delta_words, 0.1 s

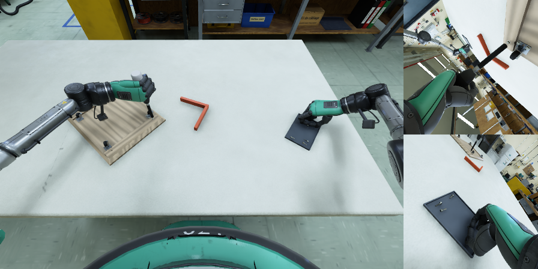R 426 565 412, -8 100 3, -93 -8 36, 0, tips 18 38 104, 19 55 106, 7 44 71, -10 40 64, -21 39 58. L -175 399 483, 42 10 90, -89 -15 43, 0, tips 35 -64 102, 20 -38 67, 6 -36 67, -9 -33 63, -22 -31 61. Base. Head 0 52. Camera 562, 0 84 54, 100 0 0

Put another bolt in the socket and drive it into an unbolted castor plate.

R down 2 near 1 tipaway 0 open 1t500503500i500498499m500500497r500500497l501500497 L up 1 tipaway 0t500498500i501492488m500492494r499491493l500492489 B500500500 E500500
